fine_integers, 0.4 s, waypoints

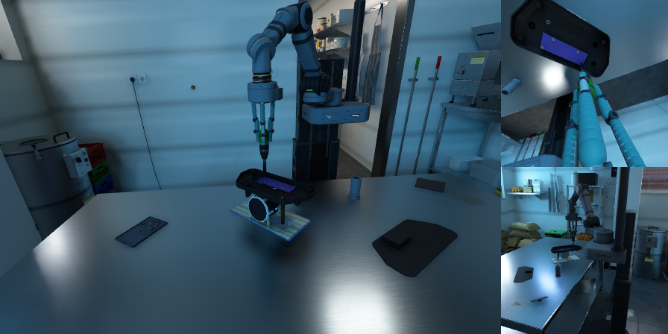R 431 -361 276, -4 1 -100, 37 -93 -2, 35. Base. Camera 1288 -438 512, -93 2 -37, 5 100 -5
43138,-36090,27647,-30705,-5943,564,3538,0,0,0

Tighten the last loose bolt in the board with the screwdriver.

45445,-36339,30239,-30633,-5935,555,0,0,-13,0
